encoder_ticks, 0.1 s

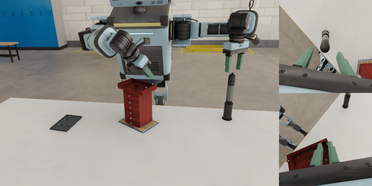R joints 115 -5 -83 47 -56 92 97, 505 116 262, -47 43 -77, 68 73 -1, 15. L joints 118 89 -79 113 -85 103 -116, 380 488 263, 0 0 -100, 64 -77 0, 62. Torso joints 420. Base. Camera 1449 275 575, -90 -20 -38, -20 98 -4
3360,1993,1106,2582,1416,3092,3150,15,3389,3058,1153,3329,1086,3215,731,62,420,0,0,2048

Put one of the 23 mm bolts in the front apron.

3358,2066,1123,2671,1401,3076,3076,19,3389,3058,1153,3329,1086,3215,732,62,420,0,0,2048
